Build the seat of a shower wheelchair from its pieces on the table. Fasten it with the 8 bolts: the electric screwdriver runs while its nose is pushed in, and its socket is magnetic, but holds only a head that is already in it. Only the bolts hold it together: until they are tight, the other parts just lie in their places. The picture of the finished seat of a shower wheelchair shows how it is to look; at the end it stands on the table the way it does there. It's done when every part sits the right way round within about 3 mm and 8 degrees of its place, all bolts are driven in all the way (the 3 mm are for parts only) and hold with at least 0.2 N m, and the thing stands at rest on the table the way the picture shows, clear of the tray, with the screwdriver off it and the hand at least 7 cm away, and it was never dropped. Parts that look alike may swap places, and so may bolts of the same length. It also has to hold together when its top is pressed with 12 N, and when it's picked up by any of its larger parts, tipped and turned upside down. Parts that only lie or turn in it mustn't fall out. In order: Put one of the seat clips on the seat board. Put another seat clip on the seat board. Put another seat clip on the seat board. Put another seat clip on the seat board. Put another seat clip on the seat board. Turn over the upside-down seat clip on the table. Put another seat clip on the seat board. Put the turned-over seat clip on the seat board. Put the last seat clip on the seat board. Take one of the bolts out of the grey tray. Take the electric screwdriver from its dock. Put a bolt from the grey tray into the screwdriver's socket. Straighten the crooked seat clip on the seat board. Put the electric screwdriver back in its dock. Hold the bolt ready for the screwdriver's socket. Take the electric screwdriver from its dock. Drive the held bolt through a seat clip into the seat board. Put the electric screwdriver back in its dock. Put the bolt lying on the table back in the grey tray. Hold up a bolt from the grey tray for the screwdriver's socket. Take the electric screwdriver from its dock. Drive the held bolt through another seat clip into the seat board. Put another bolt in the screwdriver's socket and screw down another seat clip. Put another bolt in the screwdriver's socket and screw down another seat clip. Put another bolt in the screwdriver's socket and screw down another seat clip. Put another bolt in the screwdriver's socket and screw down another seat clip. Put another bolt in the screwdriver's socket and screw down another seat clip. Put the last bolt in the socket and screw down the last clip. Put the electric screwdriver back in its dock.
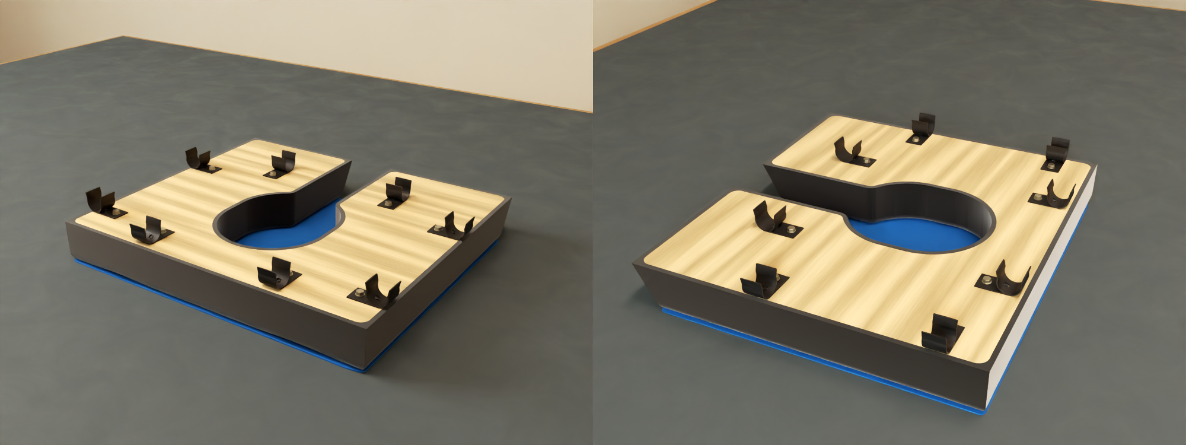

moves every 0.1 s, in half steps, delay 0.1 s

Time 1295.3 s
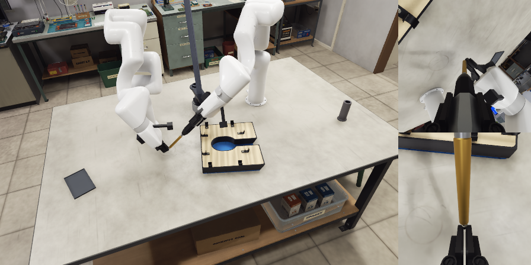C540 R447709474545589506513500401002e419592556 L482677479429570491455446429029e560594575

L498504500
L498506500
hold
hold
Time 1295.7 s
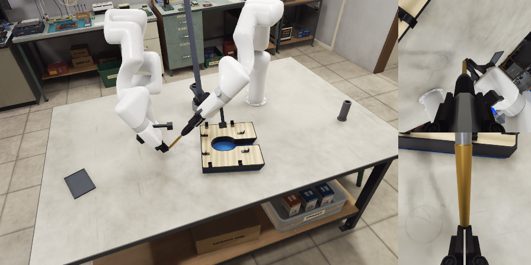C540 R446709474545589506513500401002e419592556 L482678479429570491455446429029e560594574

hold
hold
hold
R502498500500500500500
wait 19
L496502499496502499500
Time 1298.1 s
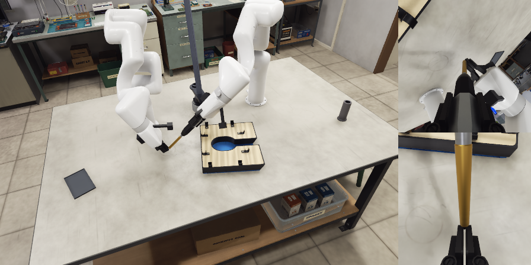C540 R446709475545589506513500401002e419592556 L482678479429570491455446429029e560594574

L496502499486514498500
L498502500472528496500
L498502502456544494500
L500502502445554492500
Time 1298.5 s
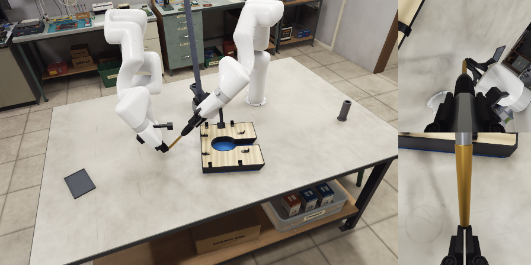C540 R446709475545589506513500401002e419592556 L482678479430570492442436450029e560594574

L498502500441560492500
L500504500438562494500
L500502500442558494500
L500500502448550493500
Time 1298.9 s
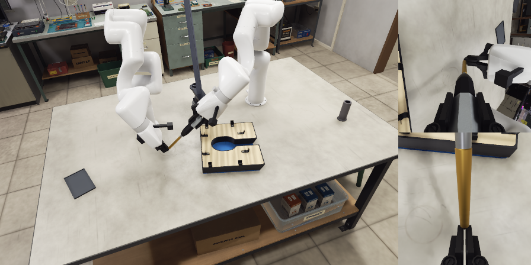C540 R447709474545589506513500401002e419592556 L482678479429570492429430507029e560594574

L500498500464534495500
L500500498480520497500
L502502498492510499500
L500502500
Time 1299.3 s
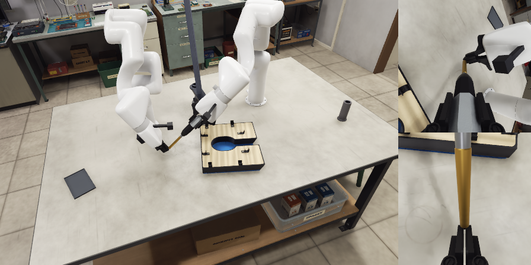C540 R447709474545589506513500401002e419592556 L482678479430571492431435532029e560594574

hold
hold
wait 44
R500500500500500500503
hold
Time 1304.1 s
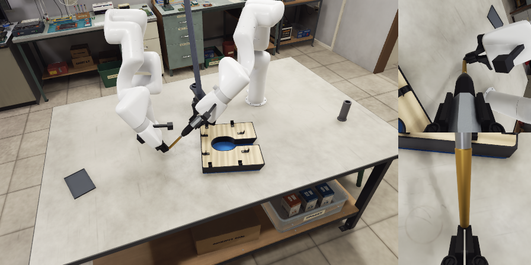C540 R447709474545589506513500401002e419592556 L482678479430571492431435532029e561594574

L500500500500500500500
L506492501
L516478502
L527466508501496496500
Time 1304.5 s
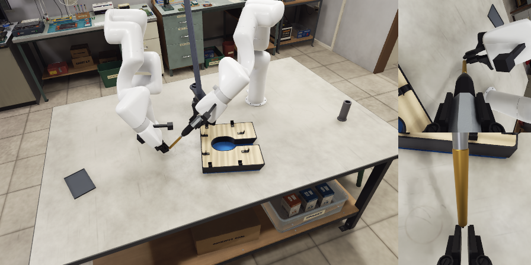C540 R447709474545589506513500401008e419592556 L483677480430571492431435532029e561594575

L532462516502490488500
L522460529505482480500
L515462536508474473500
L510470542511472467500
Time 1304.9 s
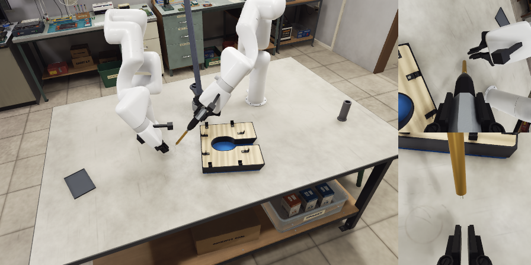C540 R447709474545589506513500401008e419592556 L488670485441580487420444521029e565591585

L510470544513470465500
L510474546515470466500
L512478546515470466500
L514486546517472466500
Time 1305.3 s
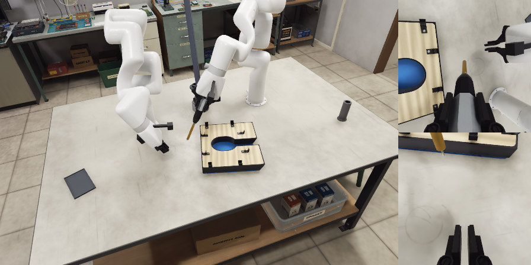C540 R447709474545589506513500401008e419592556 L491665495469594486406468495029e566591592

L513496550519472466500
L513502552521474466500
L515510554520474468500
L514524548518478474500
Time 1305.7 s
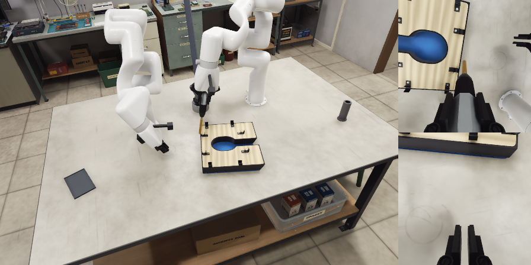C540 R447709475545589506513500401008e419592556 L494666504489599494403488477029e565591592

L507540537515484480500
L503546521510492487500
L499538508
L498520502
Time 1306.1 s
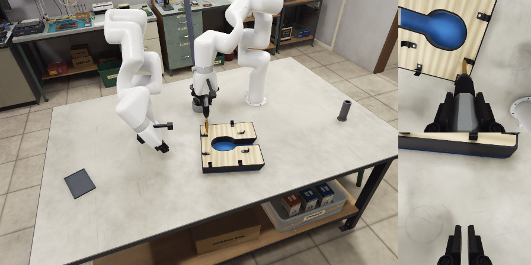C540 R447709474545589506513500401008e419592556 L495674509500600500405500469029e563591589

hold
L500500500
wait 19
L496500499
L494500501
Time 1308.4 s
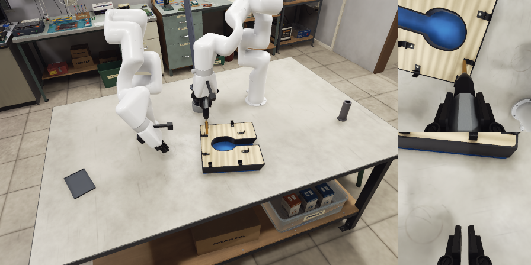C540 R447709474545589506513500401008e419592556 L495675509500600500405500469029e563591588

hold
hold
L500500498
hold
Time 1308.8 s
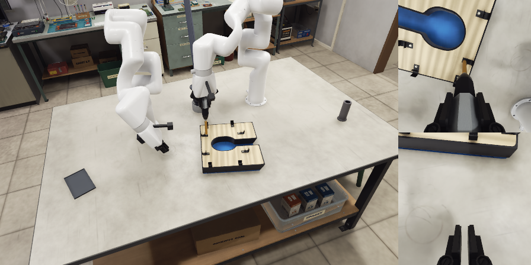C540 R447709474545589506513500401008e419592556 L494676509500600500405500469029e563591588

L500502500
hold
L500502502
hold
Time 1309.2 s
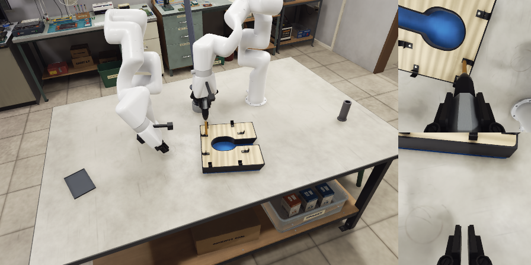C540 R447709474545589506513500401008e419592556 L494676509500600500405500469029e563591588

hold
hold
hold
hold
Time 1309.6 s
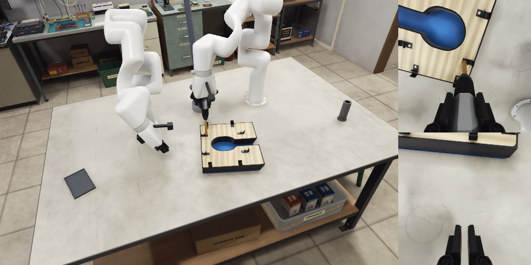C540 R447709474545589506513500401008e419592556 L494676509500600500405500469029e563591588

hold
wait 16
L500502500
L500504502
hold
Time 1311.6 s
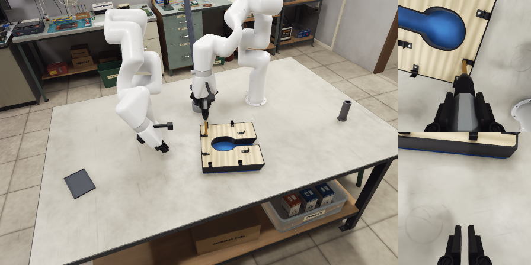C540 R447709474545589506513500401008e419592556 L494677509500600500405500469029e563591588

L498502502
hold
L500502500
hold
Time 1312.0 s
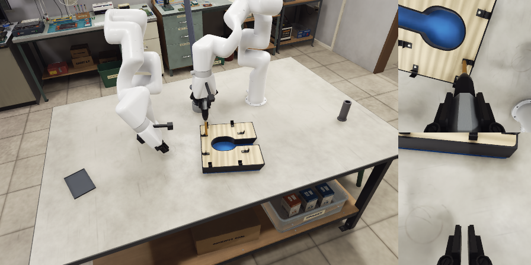C540 R447709474545589506513500401008e419592556 L494677510500600500405500469029e563591588

L502504500
hold
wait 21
L502502500
L502498500
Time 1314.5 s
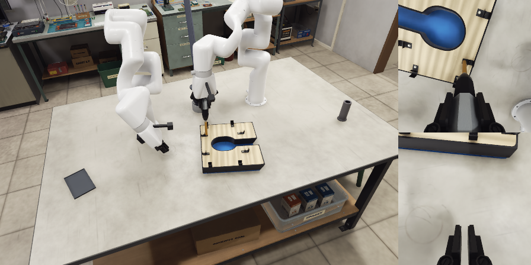C540 R447709474545589506513500401008e419592556 L494677510500600500405500469029e563591588

hold
L500496500
L502496500
L502498500498500502500
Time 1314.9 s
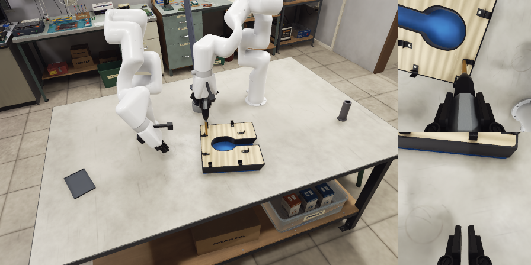C540 R447709474545589506513500401008e419592556 L494677510499600500405499469029e563591588

hold
L502500500
L500500500
L500502500
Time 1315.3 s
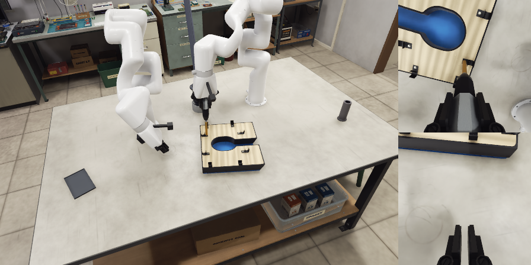C540 R447709474545589506513500401008e419592556 L495677510499600499405498469029e563591589

hold
L500502500
hold
L500504502
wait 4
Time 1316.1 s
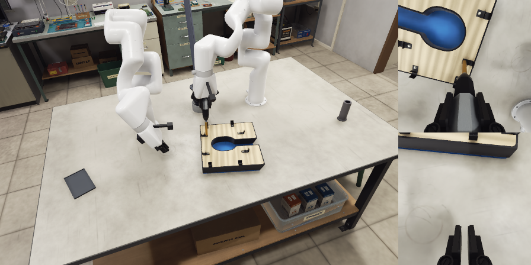C540 R447709474545589506513500401008e419592556 L495677510499600499405498469029e563591589

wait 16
R494496497500500502540
R481490493499500508540
R462478485498500516540 L502506500
R440470478497500526537 L502508500
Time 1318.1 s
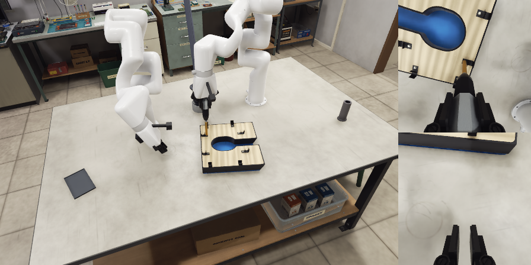C540 R443707473540592505513500401023e420592558 L495677510499600499405498469029e563591589

R421462469495500534500 L502510500
R410460466495500538500e526506516
R410460468497500538500 L502510502
R413462472497500536500
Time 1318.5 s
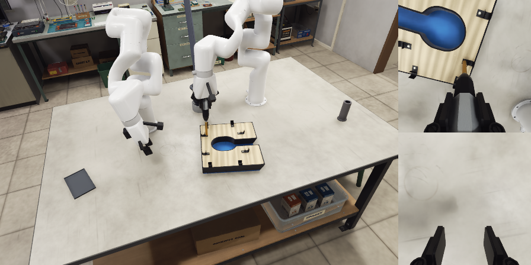C540 R426699467517599502513500401050e424593561 L495678510499600499405498469029e563591589

R428468478498500530500
R448476485497498524500
R471486492498498514500
R488494496499500506500
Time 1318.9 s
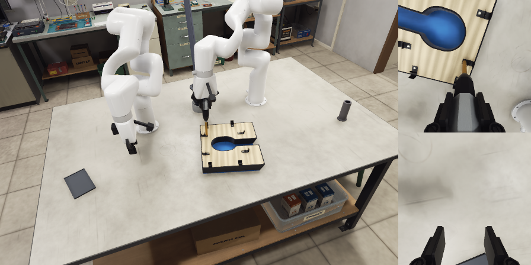C540 R414694464501600500513500401051e426594562 L495678510499600499405498469029e563591589

hold
hold
R500500500
L502508502
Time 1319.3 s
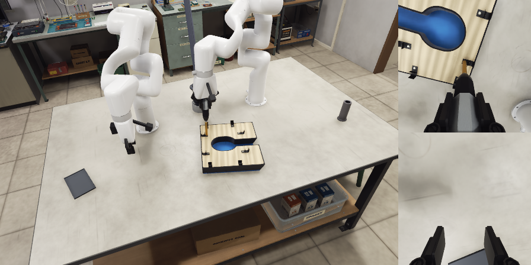C540 R414694464500600500513500401051e426594562 L495678510499600499405498469029e563591589

hold
hold
L501508504
L499508504
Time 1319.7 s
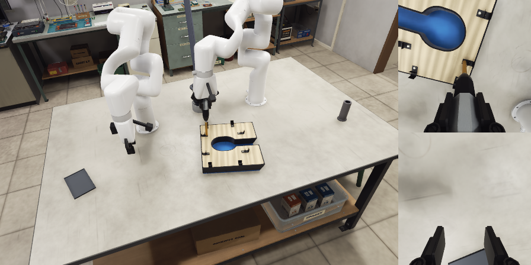C540 R414694463500600500513500401051e426594562 L495678510498600499405498469029e563591589

hold
L500508502
hold
hold
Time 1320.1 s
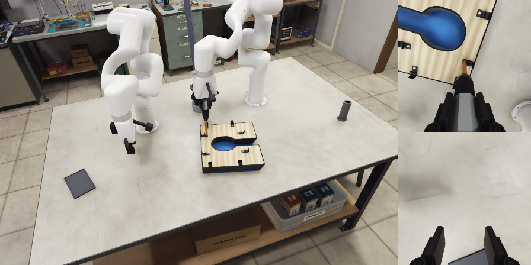C540 R414694463500600500513500401051e426594562 L495678510499600499405498469029e563591589

hold
hold
hold
hold
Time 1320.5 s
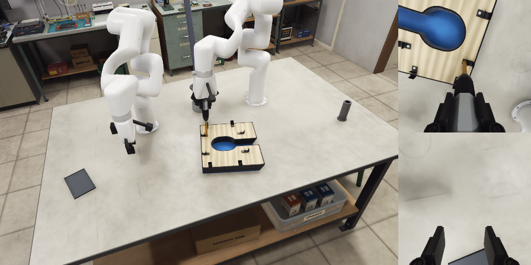C540 R414694463500600500513500401051e426594562 L495678510499600499405498469029e563591589

hold
L500508502
hold
L500510500
L502510502
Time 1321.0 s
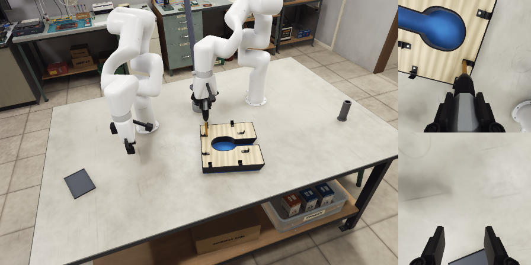C540 R414694463500600500513500401051e426594562 L494678510499600499405499469029e563591589

L502510502
hold
hold
hold
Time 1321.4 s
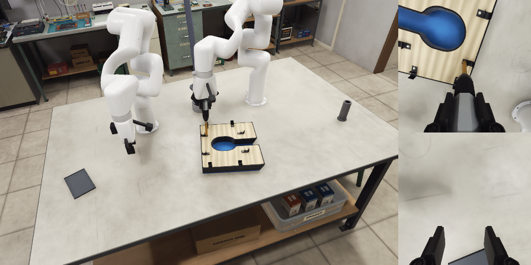C540 R414694463500600500513500401051e426594562 L495678510499600499405499469029e563591589

L502510500
hold
hold
hold
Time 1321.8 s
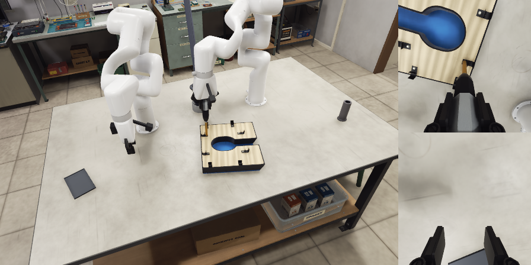C540 R414694463500600500513500401051e426594562 L495679510499600499405498469029e563591589

L502508502
hold
hold
hold
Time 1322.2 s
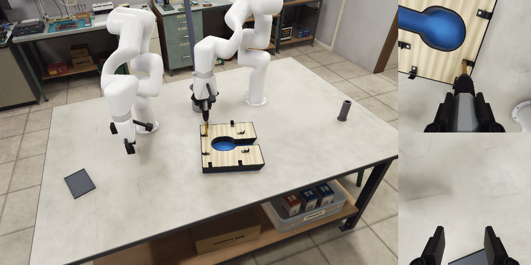C540 R414694463500600500513500401051e426594562 L495679510499600499405498469029e563591589

hold
hold
hold
hold
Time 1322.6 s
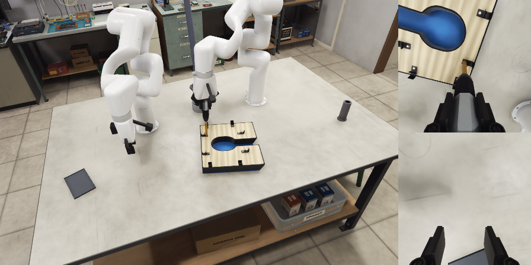C540 R414694463500600500513500401051e426594562 L495679510499600499405498469029e563591589

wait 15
L502506502
L502504502
L502502502
L502502502
L500500502
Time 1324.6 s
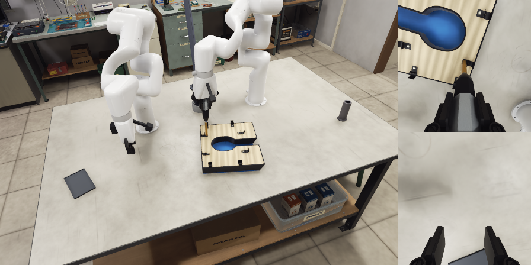C540 R414694463500600500513500401051e426594562 L495678510498600499405498469029e563591589

hold
L500504502
hold
L502508502
L502510502
L502512502
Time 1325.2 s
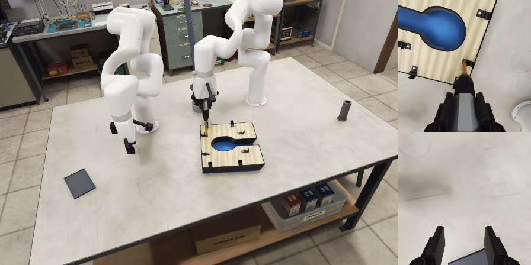C540 R414694463500600500513500401051e426594562 L495678510499600499405498469029e563591589

hold
hold
hold
hold
